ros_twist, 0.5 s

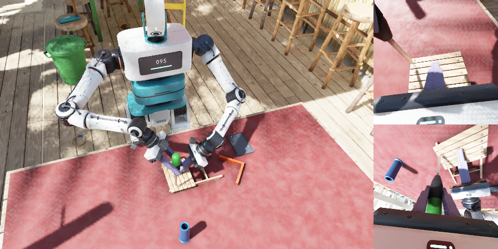R 553 -44 188, 37 52 -77, -82 57 0, 35. L 477 -34 40, 1 -72 -69, -100 0 -1, 0. Base. Camera 1231 -249 1186, -66 23 -72, 32 95 1

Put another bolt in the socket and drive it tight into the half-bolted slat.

right_twist: {linear: {x: 0.000, y: 0.001, z: -0.019}, angular: {x: 0.00, y: 0.00, z: 0.00}}
right_gripper: {position: 0.000}
left_twist: {linear: {x: 0.000, y: 0.000, z: 0.000}, angular: {x: 0.00, y: 0.00, z: 0.00}}
left_gripper: {position: 0.000}
cmd_vel: {linear: {x: 0.000, y: 0.000}, angular: {z: 0.000}}
